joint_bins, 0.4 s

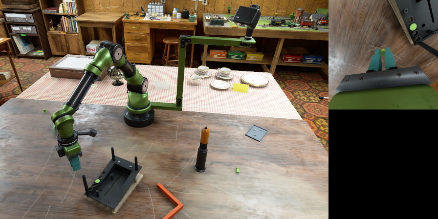R joints 15 36 -7 89 -12 65 6, 445 -161 839, 0 1 -100, 73 68 0, 16. Camera 1036 231 1515, -83 -7 -55, -10 99 2

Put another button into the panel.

103 122 141 136 120 125 124 38
